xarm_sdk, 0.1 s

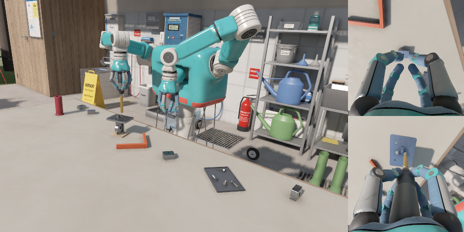R 454 5 230, -1 0 -100, -98 20 1, 24, tips 0 -18 122, 17 0 122, 0 20 122, -20 0 122. L 394 269 179, 0 -1 -100, -94 -34 0, 16, tips 0 15 123, 15 0 123, 0 -15 123, -15 0 123. Base. Camera 1041 986 470, -66 -69 -31, -73 68 6
right.set_servo_cartesian([453.7, 4.9, 230.0, 179.3, -0.2, -101.8])
right.set_gripper_position(162)
right.move_thumb(0.0, -17.7, 122.5)
right.move_index(17.3, 0.0, 121.9)
right.move_middle(0.0, 19.7, 122.0)
right.move_ring(-20.3, 0.0, 122.4)
left.set_servo_cartesian([394.0, 269.3, 179.1, 179.8, -0.4, -69.9])
left.set_gripper_position(111)
left.move_thumb(0.0, 15.0, 123.3)
left.move_index(14.9, 0.0, 122.9)
left.move_middle(0.0, -14.8, 123.0)
left.move_ring(-14.9, 0.0, 123.0)
base.move(0.0, 0.0, 0.0)

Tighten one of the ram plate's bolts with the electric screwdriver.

right.set_servo_cartesian([454.3, 6.3, 225.5, 179.7, 0.3, -101.8])
right.set_gripper_position(62)
right.move_thumb(0.0, 14.3, 98.4)
right.move_index(-22.5, 0.0, 85.1)
right.move_middle(-2.0, -21.3, 86.0)
right.move_ring(22.1, 0.0, 84.4)
left.set_servo_cartesian([394.0, 269.3, 178.8, 179.9, -0.4, -69.9])
left.set_gripper_position(112)
left.move_thumb(0.0, 14.3, 122.5)
left.move_index(15.2, 0.0, 123.0)
left.move_middle(0.0, -15.2, 123.2)
left.move_ring(-15.1, 0.0, 123.1)
